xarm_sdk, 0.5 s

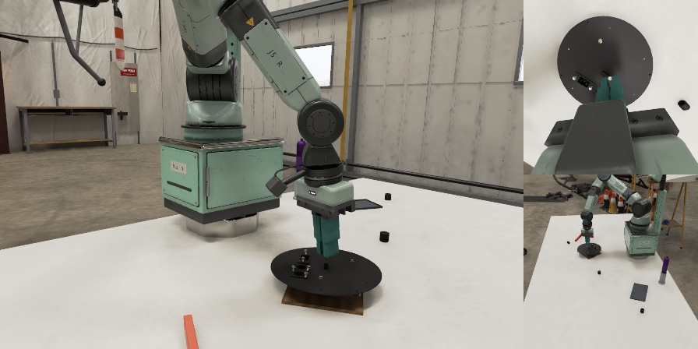R 408 -66 842, 2 14 -99, 99 -14 0, 6. Camera 806 -572 1091, -74 65 -19, 66 75 2
arm.set_servo_cartesian([408.5, -66.2, 842.0, 179.7, -8.2, 82.1])
arm.set_gripper_position(55)

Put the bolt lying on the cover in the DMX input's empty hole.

arm.set_servo_cartesian([391.9, -76.8, 842.2, 179.8, -23.8, 70.7])
arm.set_gripper_position(2)
